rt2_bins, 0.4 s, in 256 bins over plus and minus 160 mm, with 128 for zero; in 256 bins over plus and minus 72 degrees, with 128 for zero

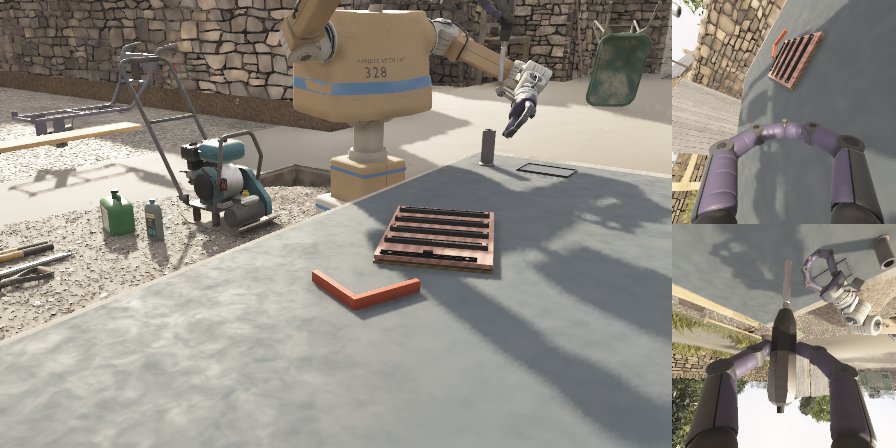R 527 -41 1190, 37 61 -70, -87 50 -2, 22, tips 0 -20 146, 0 19 144. L 522 50 917, 45 -82 -36, -65 -2 -76, 0, tips 0 8 129, 0 -6 130. Base. Camera 1462 -1262 1196, -75 58 -33, 61 79 0

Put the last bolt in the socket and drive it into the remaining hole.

0 128 128 128 128 128 128 241 128 128 128 128 128 128 130 91 141 82 170 128 255 128 128 128 128 128 128 128 128 128
